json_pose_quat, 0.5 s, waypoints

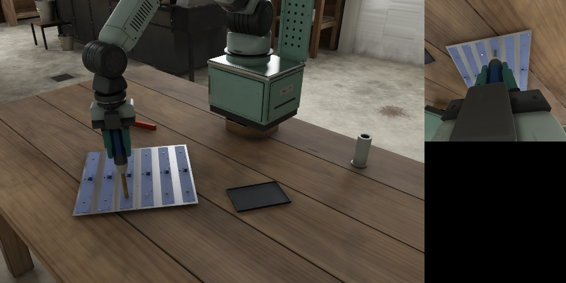R 570 43 152, 0 4 -100, 81 -59 -2, 31. Camera 975 748 609, -63 -61 -48, -70 72 0
{"arm": {"position": [0.570, 0.043, 0.152], "rotation": [0.017, -0.891, -0.453, -0.010], "gripper": 0.031}}

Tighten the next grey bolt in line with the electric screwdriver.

{"arm": {"position": [0.569, 0.045, 0.148], "rotation": [0.008, -0.891, -0.453, -0.009], "gripper": 0.000}}
